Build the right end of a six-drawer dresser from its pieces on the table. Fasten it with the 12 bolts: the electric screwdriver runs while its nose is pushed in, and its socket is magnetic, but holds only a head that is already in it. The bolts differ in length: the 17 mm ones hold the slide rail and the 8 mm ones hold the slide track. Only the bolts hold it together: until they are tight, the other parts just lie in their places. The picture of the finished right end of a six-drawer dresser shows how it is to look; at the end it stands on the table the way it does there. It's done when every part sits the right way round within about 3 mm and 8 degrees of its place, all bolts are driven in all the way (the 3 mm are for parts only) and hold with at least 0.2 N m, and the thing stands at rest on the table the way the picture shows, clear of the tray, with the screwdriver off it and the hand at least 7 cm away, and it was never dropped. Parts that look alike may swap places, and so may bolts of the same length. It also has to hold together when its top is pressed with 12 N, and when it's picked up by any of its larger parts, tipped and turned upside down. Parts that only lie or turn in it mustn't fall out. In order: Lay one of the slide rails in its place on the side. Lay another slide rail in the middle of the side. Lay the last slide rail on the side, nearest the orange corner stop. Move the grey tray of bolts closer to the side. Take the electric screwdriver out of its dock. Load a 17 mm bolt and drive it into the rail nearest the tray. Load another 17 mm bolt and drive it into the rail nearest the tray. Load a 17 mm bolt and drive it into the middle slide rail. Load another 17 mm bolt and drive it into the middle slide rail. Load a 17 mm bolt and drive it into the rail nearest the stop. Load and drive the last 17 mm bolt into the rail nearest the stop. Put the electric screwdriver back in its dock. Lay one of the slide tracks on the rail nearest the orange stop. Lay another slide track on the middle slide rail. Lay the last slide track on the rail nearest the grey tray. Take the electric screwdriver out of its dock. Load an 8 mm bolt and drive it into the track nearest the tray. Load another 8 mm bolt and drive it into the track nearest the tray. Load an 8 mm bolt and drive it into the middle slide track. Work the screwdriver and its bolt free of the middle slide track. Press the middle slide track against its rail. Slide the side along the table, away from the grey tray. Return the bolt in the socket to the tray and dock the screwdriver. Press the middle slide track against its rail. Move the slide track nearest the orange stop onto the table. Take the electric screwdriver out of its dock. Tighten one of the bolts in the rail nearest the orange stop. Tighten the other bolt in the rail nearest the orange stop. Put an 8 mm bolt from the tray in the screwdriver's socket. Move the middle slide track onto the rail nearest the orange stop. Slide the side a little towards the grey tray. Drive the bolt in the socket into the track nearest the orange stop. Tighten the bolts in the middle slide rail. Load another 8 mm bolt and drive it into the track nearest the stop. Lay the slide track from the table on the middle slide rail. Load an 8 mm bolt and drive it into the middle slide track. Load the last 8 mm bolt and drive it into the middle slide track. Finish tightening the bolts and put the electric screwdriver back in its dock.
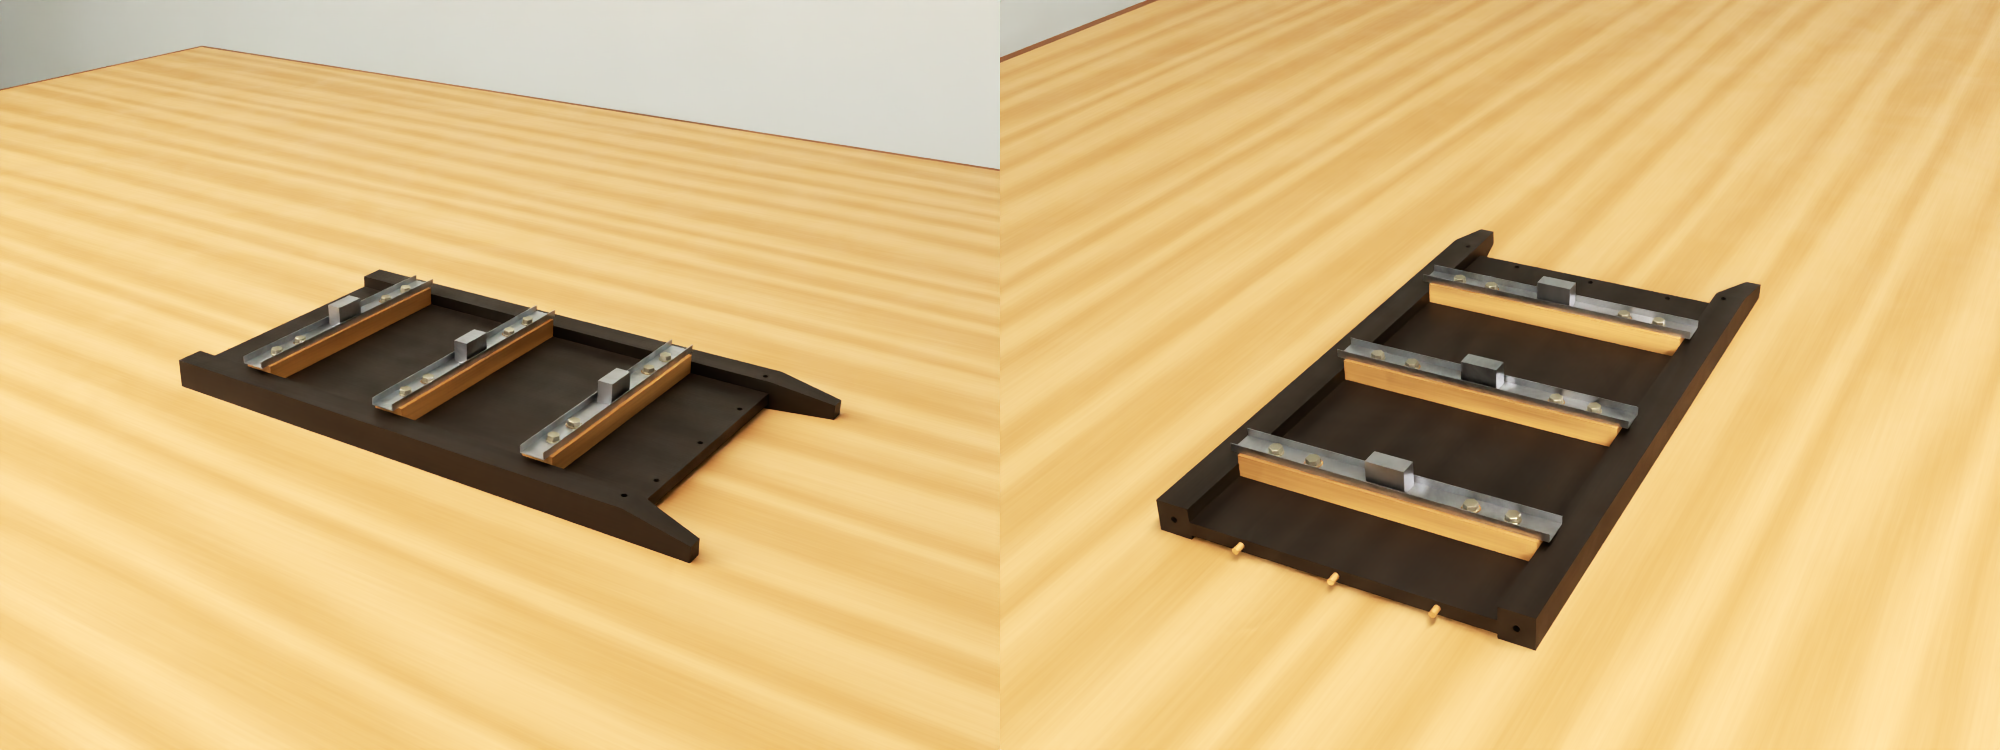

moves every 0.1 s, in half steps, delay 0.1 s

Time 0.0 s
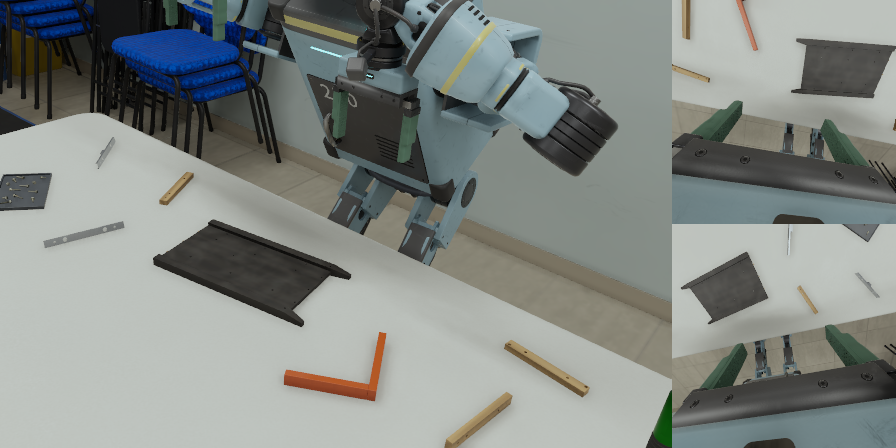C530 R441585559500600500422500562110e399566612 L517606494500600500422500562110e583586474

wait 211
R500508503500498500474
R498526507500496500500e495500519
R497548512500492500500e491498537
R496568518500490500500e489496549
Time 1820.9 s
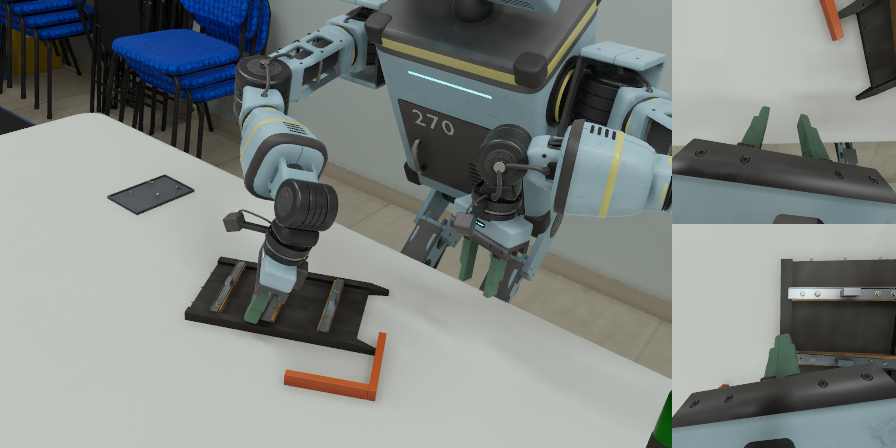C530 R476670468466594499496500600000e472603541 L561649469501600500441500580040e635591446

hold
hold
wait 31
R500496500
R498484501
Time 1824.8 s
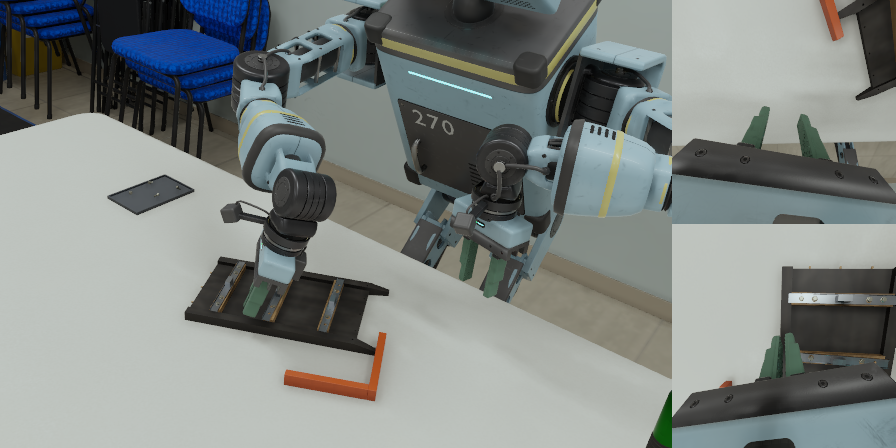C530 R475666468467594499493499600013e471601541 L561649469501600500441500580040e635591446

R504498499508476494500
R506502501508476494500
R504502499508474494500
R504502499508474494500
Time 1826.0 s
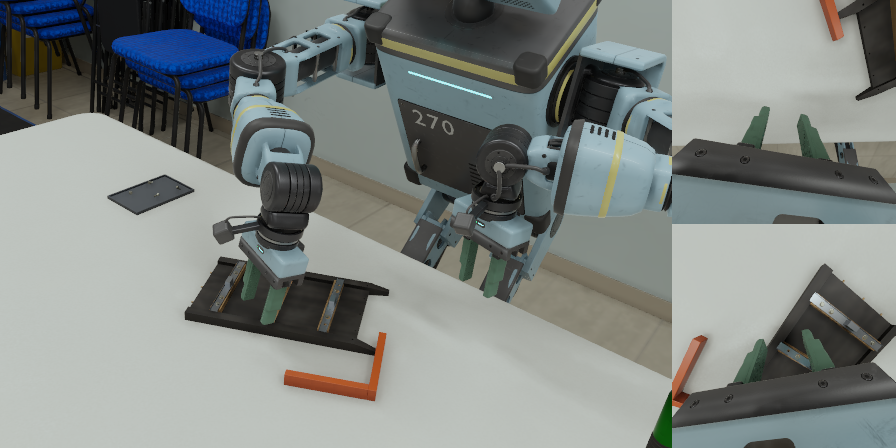C530 R478666468481598500440489579050e470601542 L561649469501600500441500580040e635591446

R504500499505474493500
R504500499503476495500
R507500499502474493500
R504500499504474492500
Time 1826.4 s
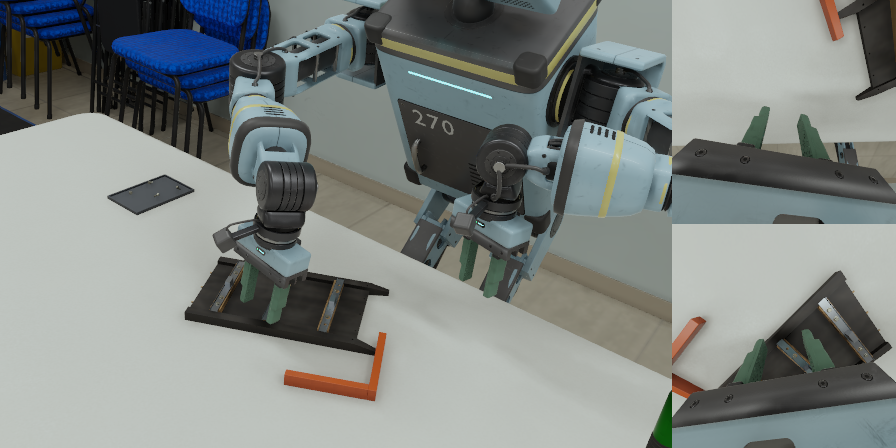C530 R479666468486599500426489566050e470601542 L561649469501600500441500580040e635591446

R503500500504474492500
R506500501502474493500
R506498501502474493500
R503498500502474493500
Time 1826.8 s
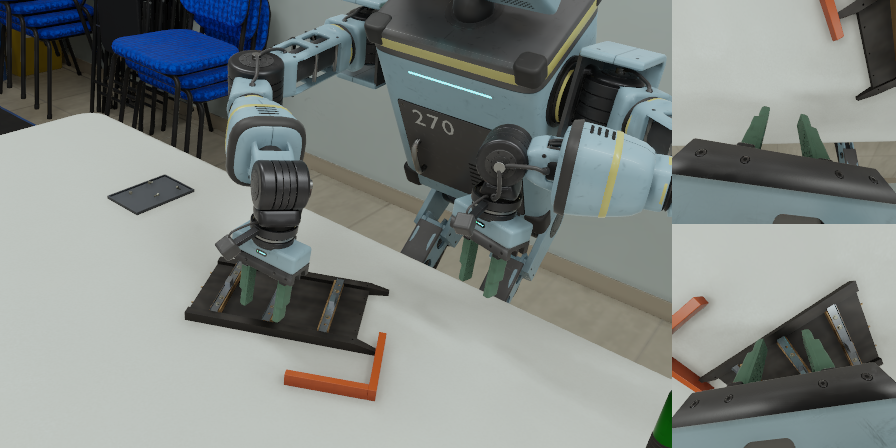C530 R480666468492600500413493550050e469602543 L561649469501600500441500580040e635591446

R503500500502474493500
R504500502501474494500
R506500501501476494500
R504502502501478494500
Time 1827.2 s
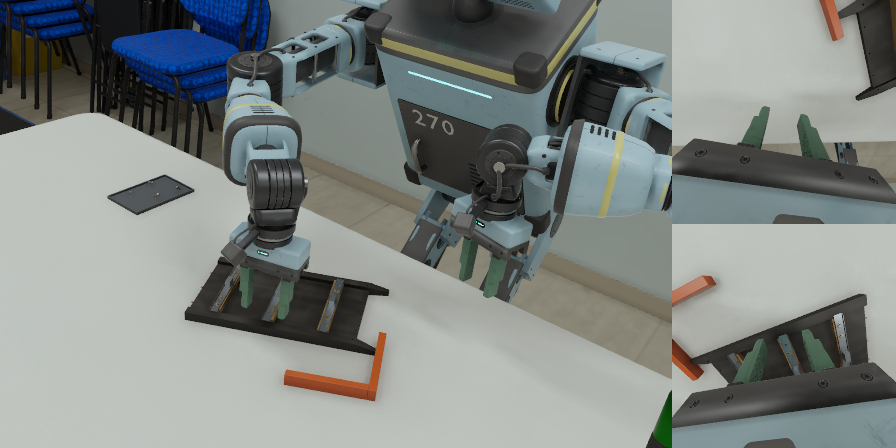C530 R481665468497600500405497531050e469602543 L561649469501600500441500580040e635591446

R503504500502482496500
R502502499500490497500
R502500499
hold
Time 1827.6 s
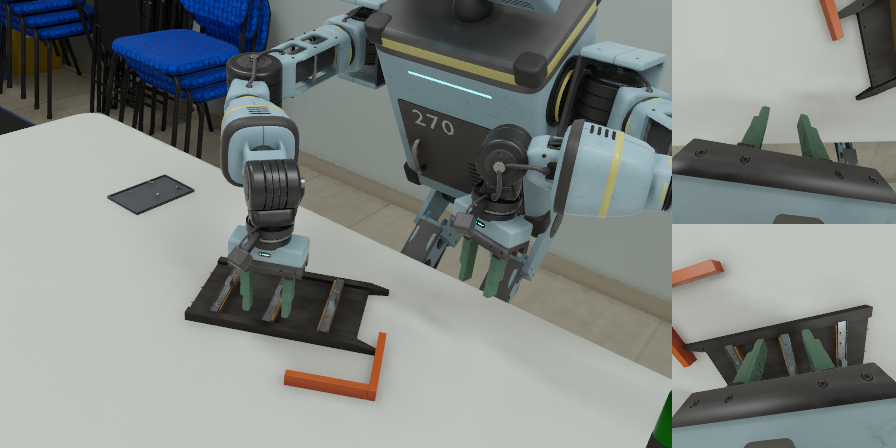C530 R482666468500600501402500519050e469603543 L561649469501600500441500580040e635591446

hold
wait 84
R503496500500500500472
R511482504
R527472509
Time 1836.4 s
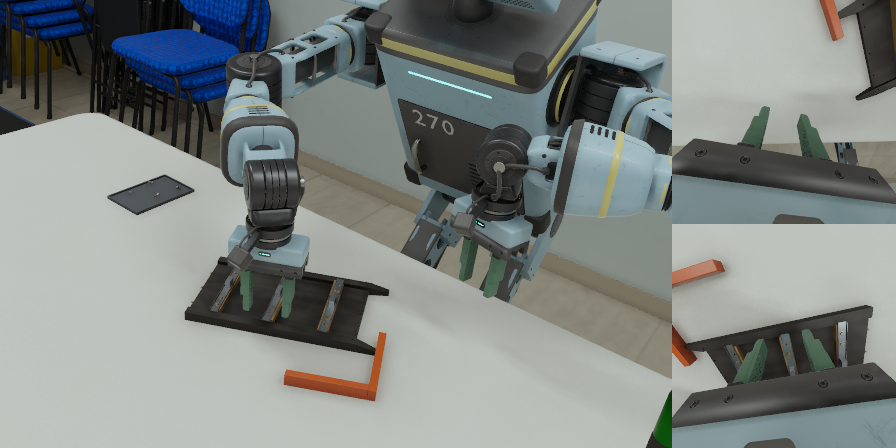C530 R482665468500600500402500519048e469602543 L561649469501600500441500580040e635591446

R552480518
R570492524
R575496525
R570496521
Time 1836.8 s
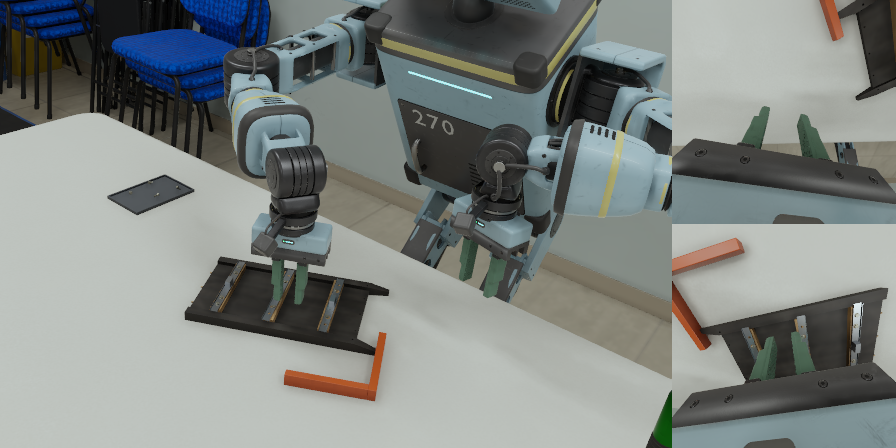C530 R492661471500600500402500519022e467600544 L561649469501600500441500580040e635591446

R559498517
R545498513
R525498506
hold
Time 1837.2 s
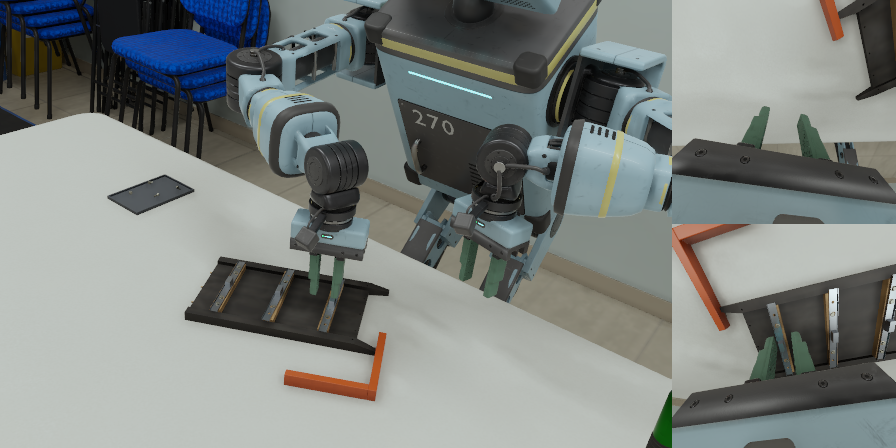C530 R505661475500600500402500519022e469600543 L561649469501600500441500580040e635591446

R500500500
hold
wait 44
R500502503500500500495
R503508510
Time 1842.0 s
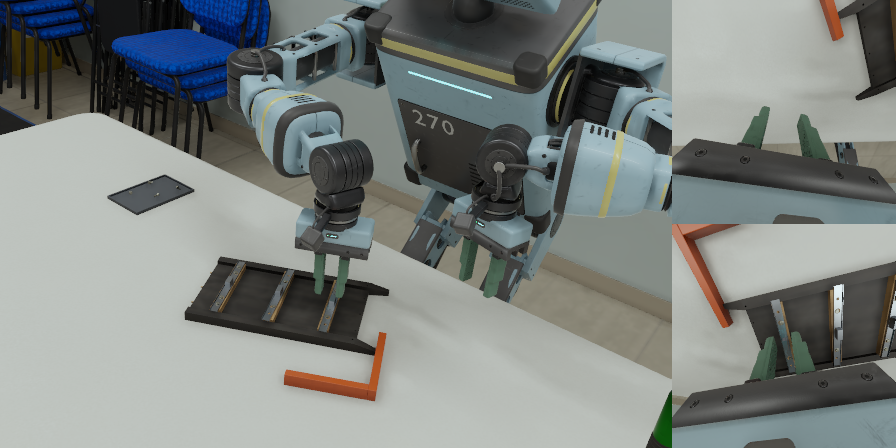C530 R506661475500600500402500519022e469600543 L561649469501600500441500580040e635591446

R506514521
R507518525
R506520523
R505520516
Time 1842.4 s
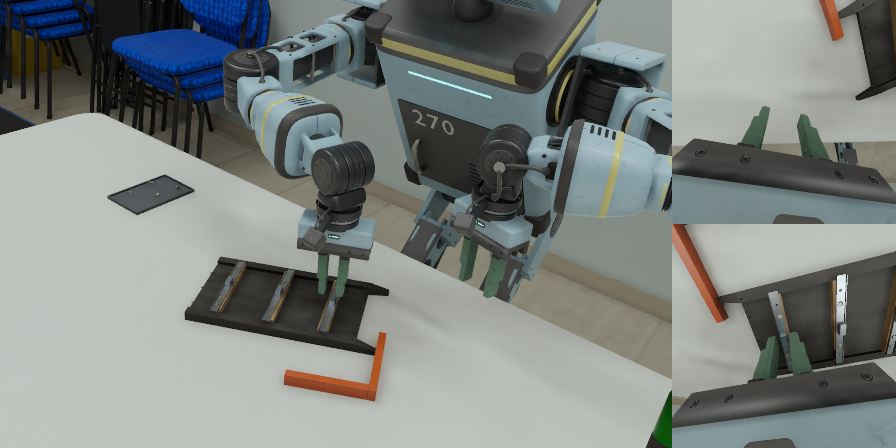C530 R507663479500600500402500519017e467602545 L561649469501600500441500580040e635591446

R502518509
R500512503
hold
R500500500
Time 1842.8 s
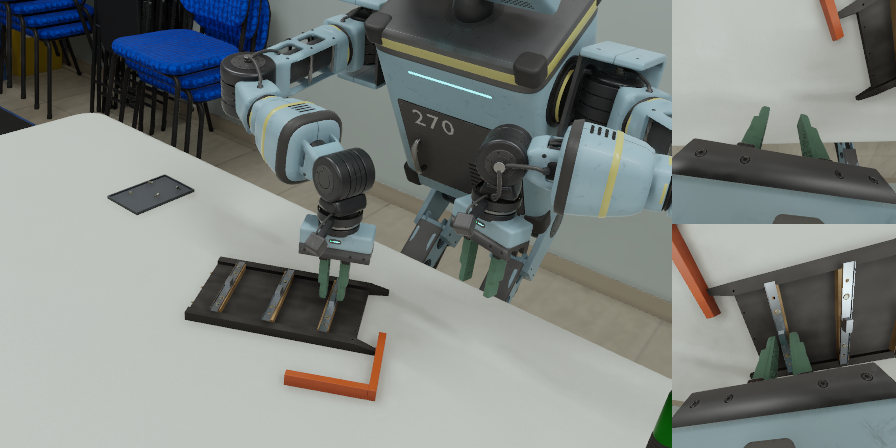C530 R507667481500600500402500519017e466604546 L561649469501600500441500580040e635591446

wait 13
R500502500
R503504500
R503508500
R502508499
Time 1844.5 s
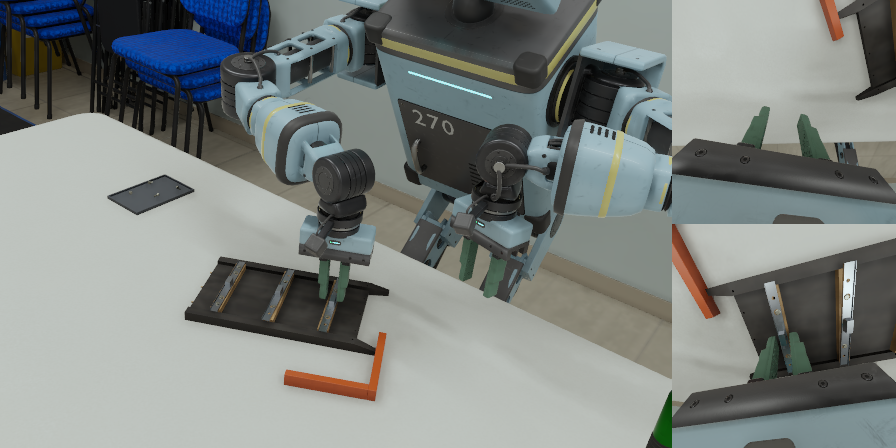C530 R507667481500600500402500519017e466604546 L561649469501600500441500580040e635591446

R500506500
R500506500
hold
R500502500
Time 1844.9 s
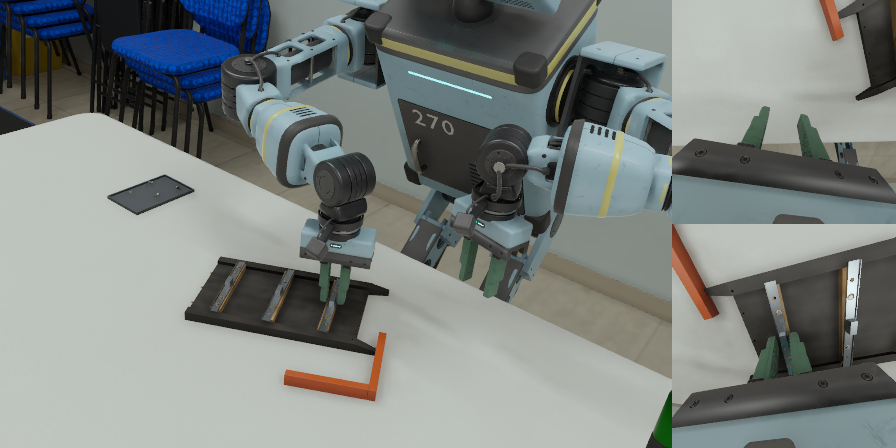C530 R508669481500600500402500519017e466605546 L561649469501600500441500580040e635591446

R500500500500500500497
R500500500500500500508
R500500500500500500497
hold
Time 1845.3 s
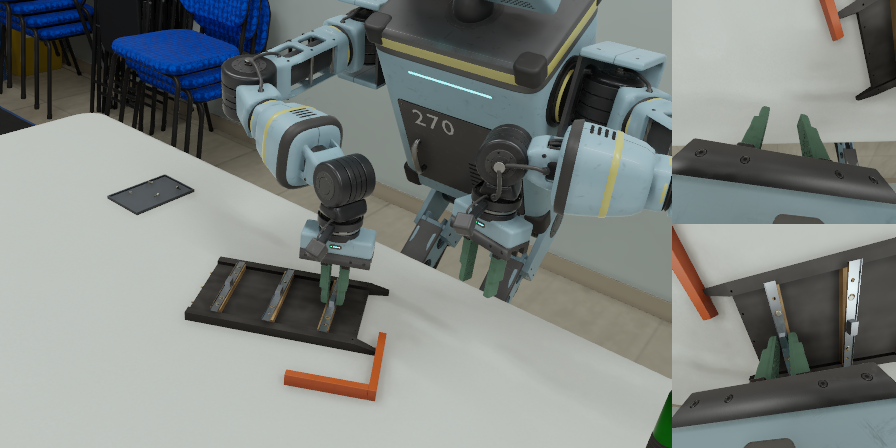C530 R508669481500600500402500519015e466605546 L561649469501600500441500580040e635591446

R500500500500500500497
hold
R500500500500500500497
hold
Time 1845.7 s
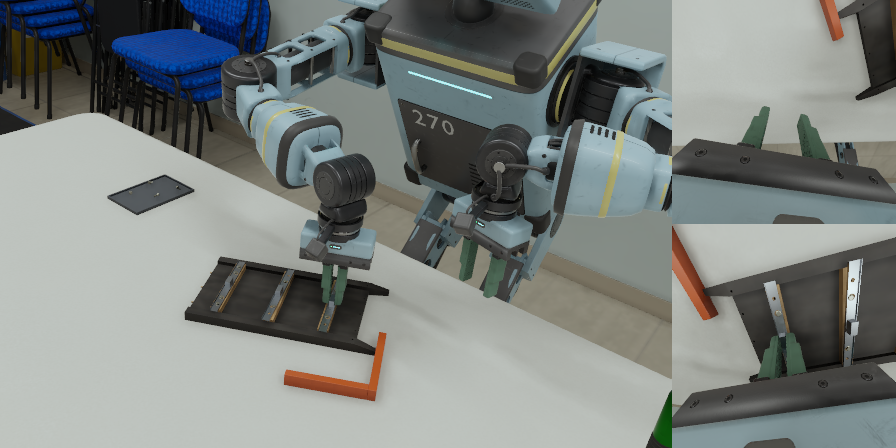C530 R508669481500600500402500519009e466605546 L561649469501600500441500580040e635591446

hold
hold
hold
hold
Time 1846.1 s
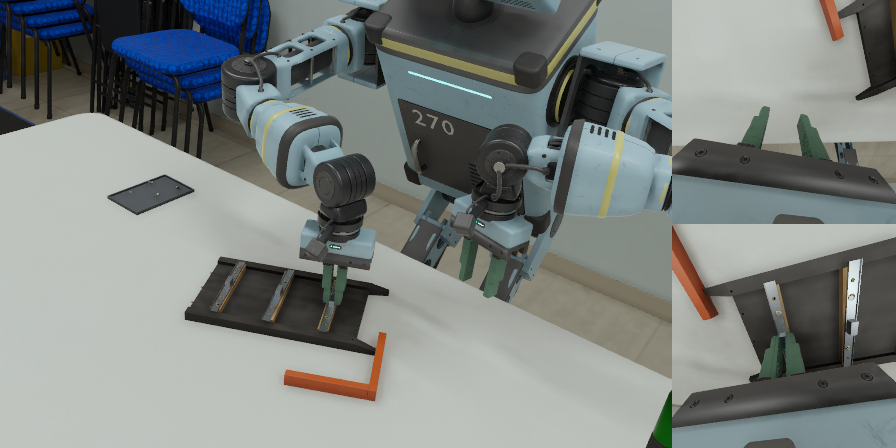C530 R508669481500600500402500519007e466605546 L561649469501600500441500580040e635591446

hold
hold
hold
hold
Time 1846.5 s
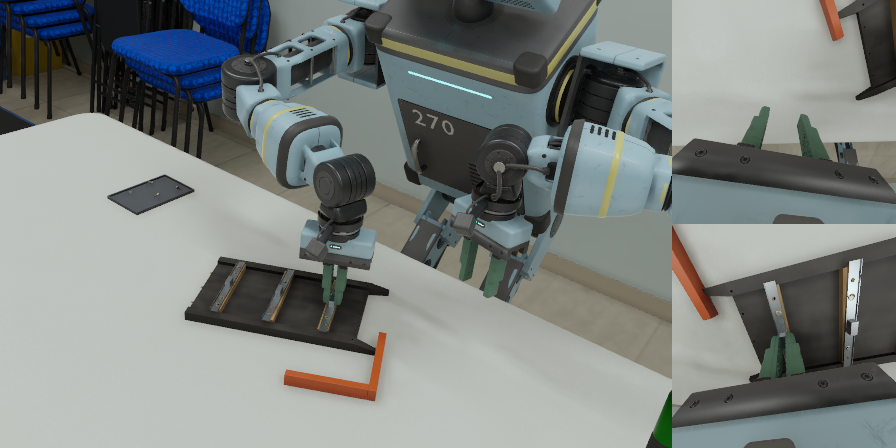C530 R508669481500600500402500519007e466605546 L561649469501600500441500580040e635591446

hold
hold
hold
hold
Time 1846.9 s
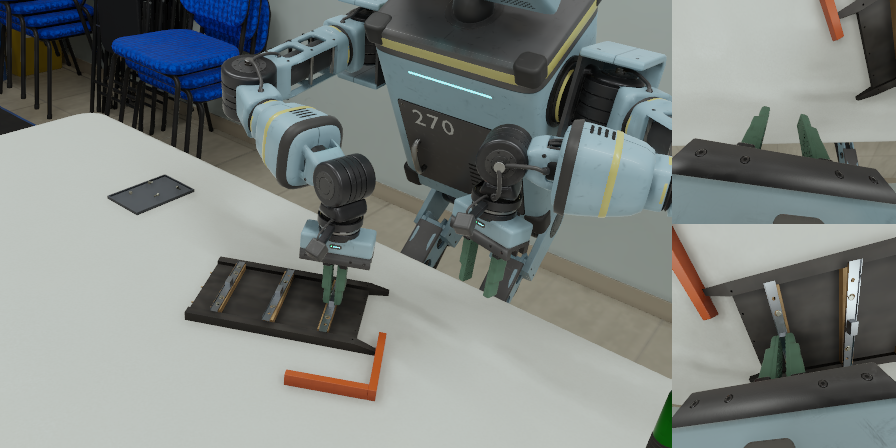C530 R508669481500600500402500519007e466605546 L561649469501600500441500580040e635591446

hold
hold
hold
hold
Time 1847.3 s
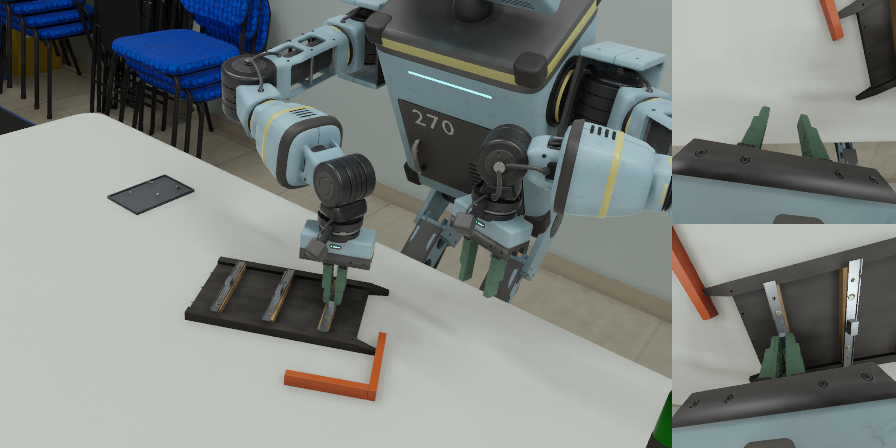C530 R508669481500600500402500519007e466605546 L561649469501600500441500580040e635591446

hold
hold
hold
hold
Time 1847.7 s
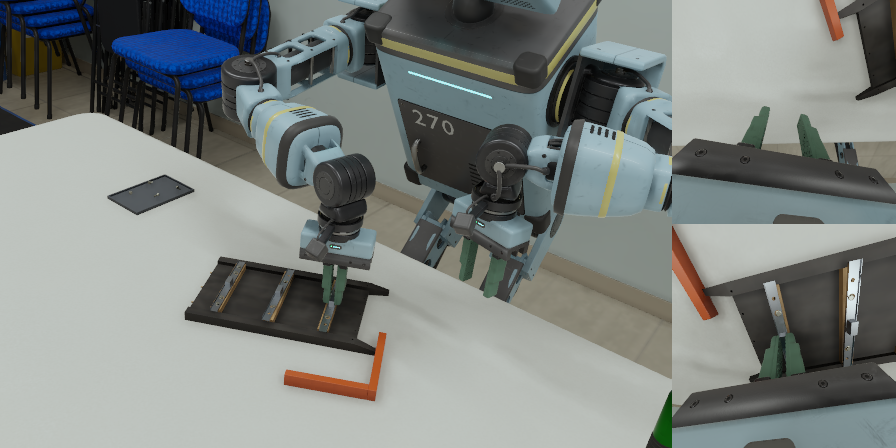C530 R508669481500600500402500519007e466605546 L561649469501600500441500580040e635591446

hold
hold
hold
hold
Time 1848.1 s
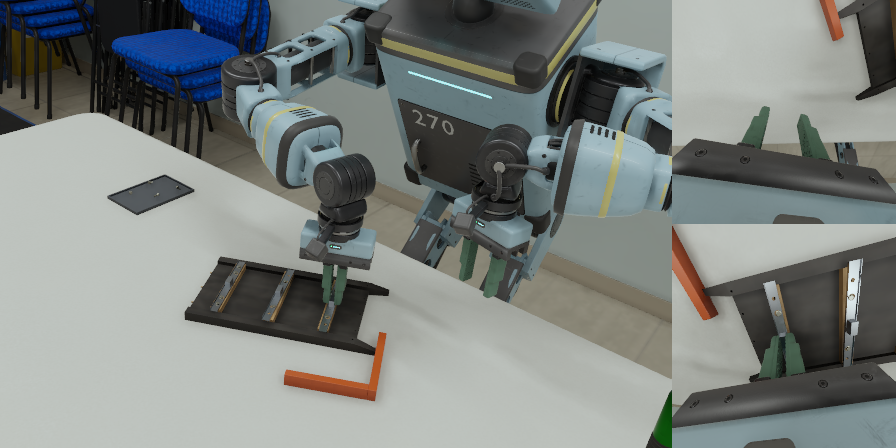C530 R508669481500600500402500519007e466605546 L561649469501600500441500580040e635591446

hold
hold
hold
hold
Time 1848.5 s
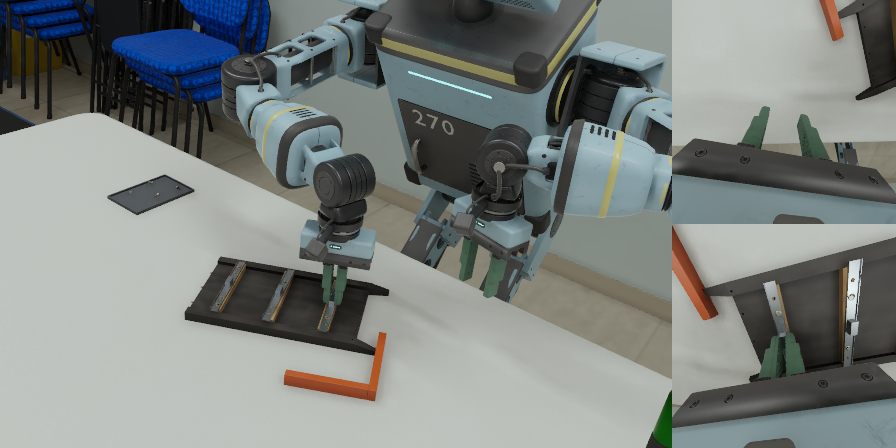C530 R508669481500600500402500519007e466605546 L561649469501600500441500580040e635591446

hold
hold
hold
hold
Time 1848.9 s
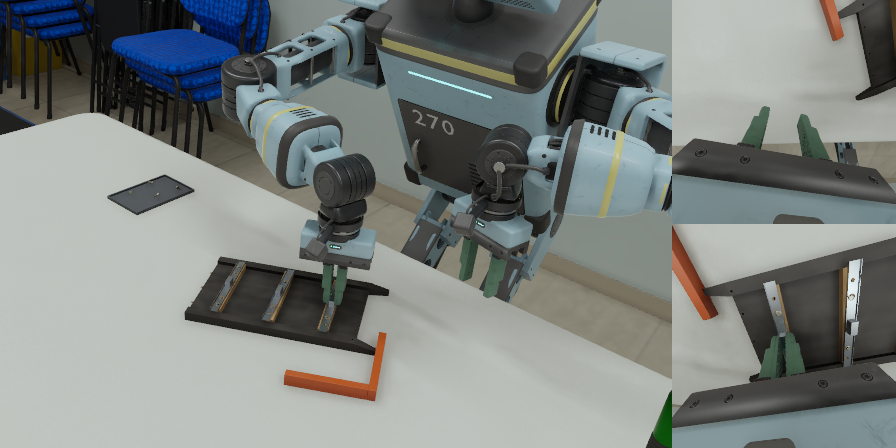C530 R508669481500600500402500519007e466605546 L561649469501600500441500580040e635591446

hold
hold
hold
hold
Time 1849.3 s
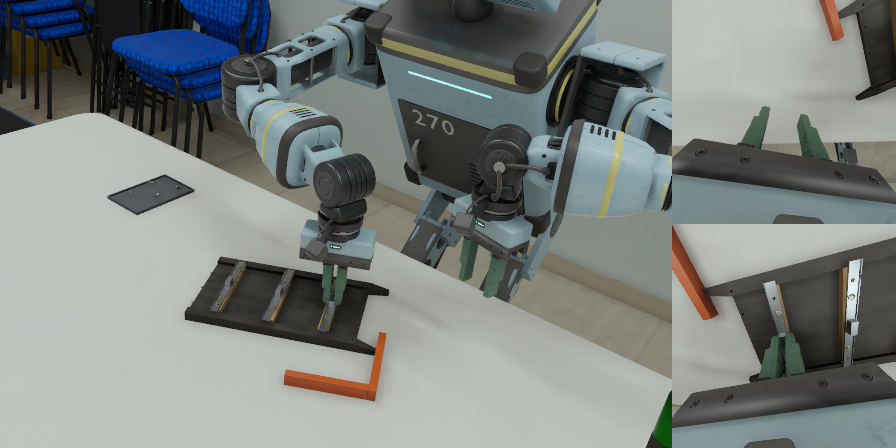C530 R508669481500600500402500519007e466605546 L561649469501600500441500580040e635591446

hold
hold
hold
hold
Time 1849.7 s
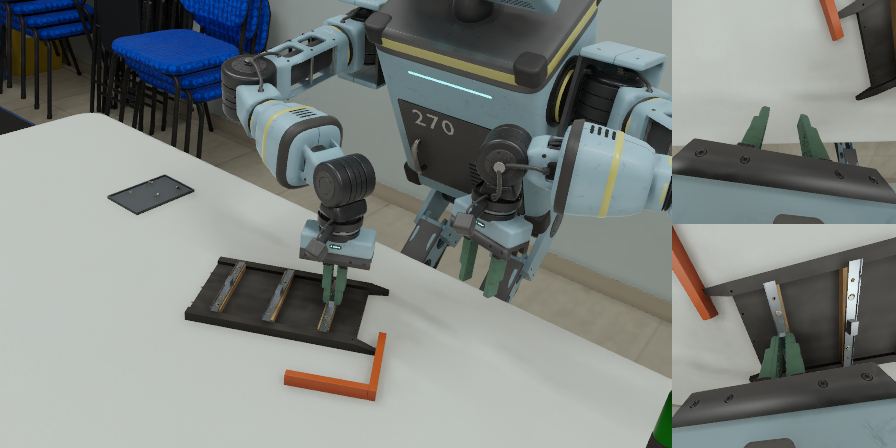C530 R508669481500600500402500519007e466605546 L561649469501600500441500580040e635591446

hold
hold
hold
hold
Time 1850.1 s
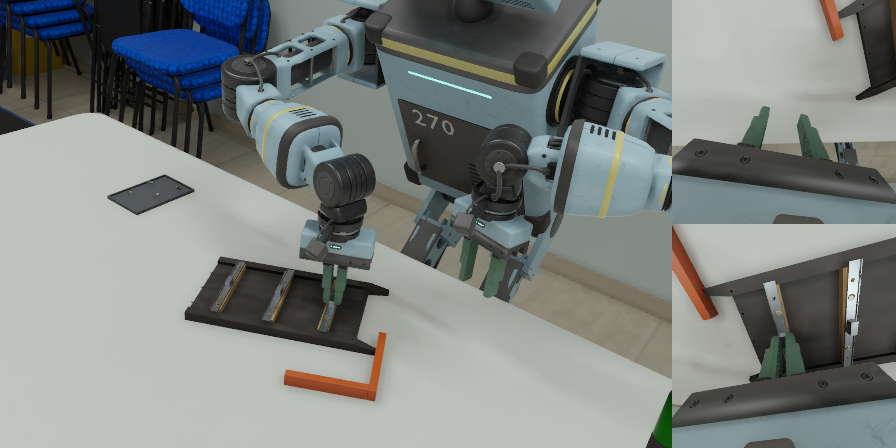C530 R508669481500600500402500519007e466605546 L561649469501600500441500580040e635591446

hold
hold
hold
hold
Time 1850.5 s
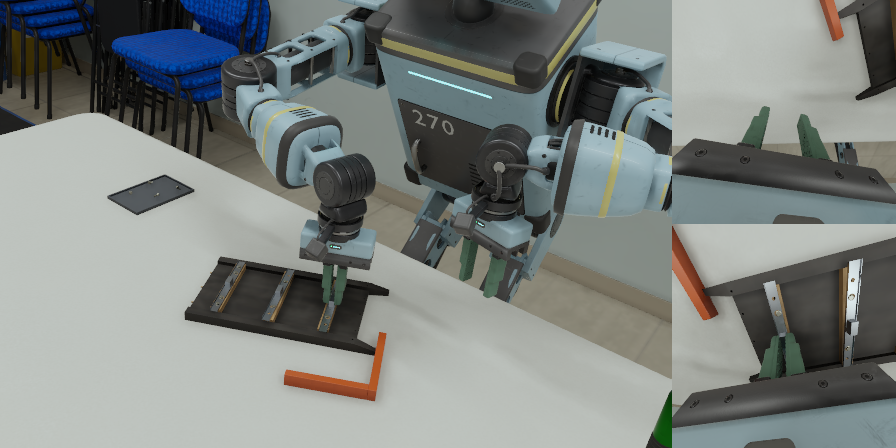C530 R508669481500600500402500519007e466605546 L561649469501600500441500580040e635591446

hold
hold
hold
hold
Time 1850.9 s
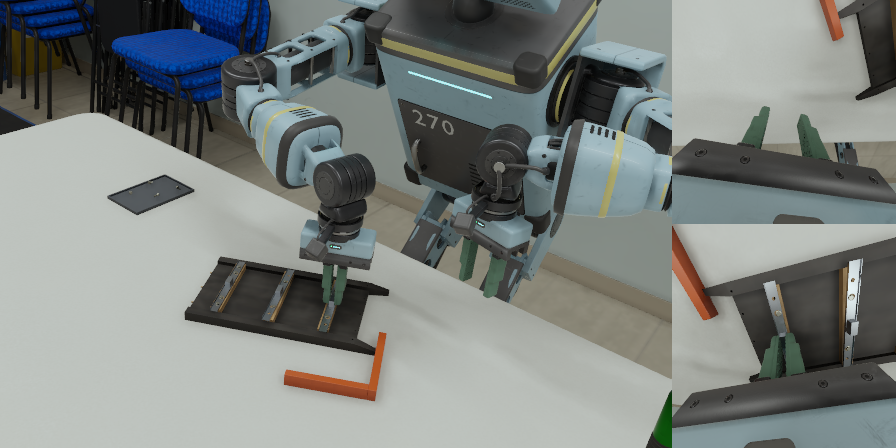C530 R508669481500600500402500519007e466605546 L561649469501600500441500580040e635591446

hold
hold
hold
hold
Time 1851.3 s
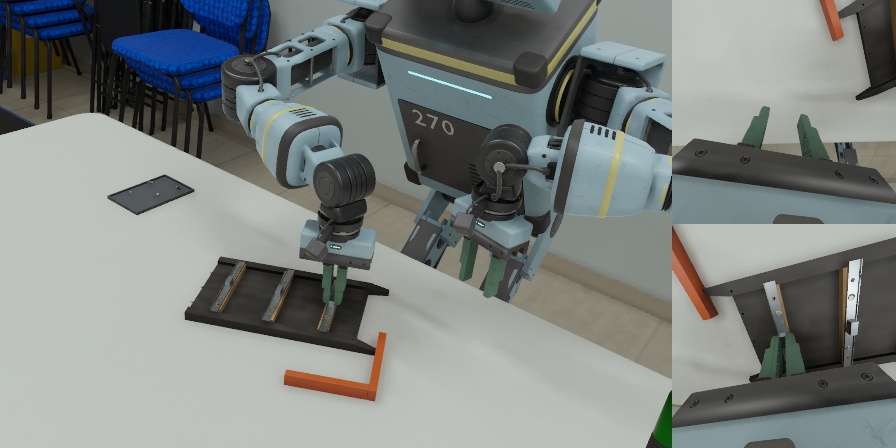C530 R508669481500600500402500519007e466605546 L561649469501600500441500580040e635591446

hold
hold
hold
hold
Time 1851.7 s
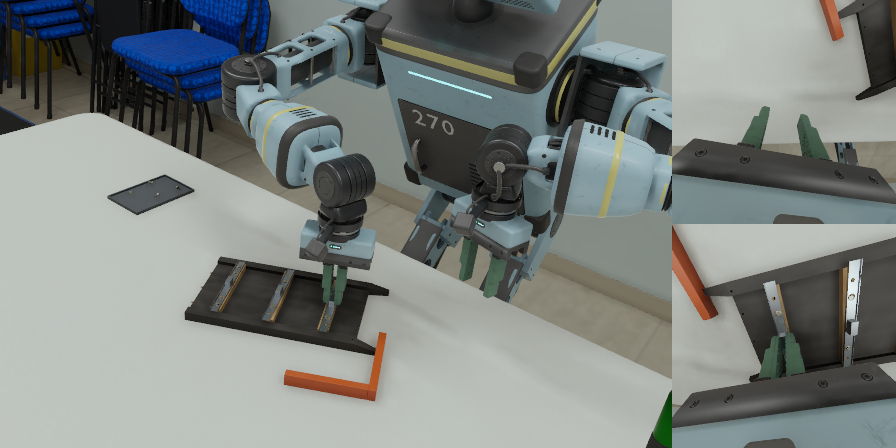C530 R508669481500600500402500519007e466605546 L561649469501600500441500580040e635591446

R498500501
R497500502
hold
hold
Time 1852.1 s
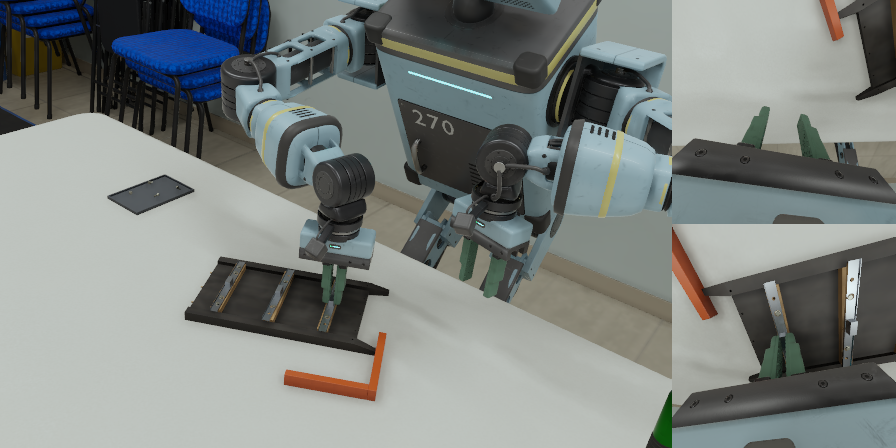C530 R507669482500600500402500519007e466605546 L561649469501600500441500580040e635591446

hold
hold
hold
hold
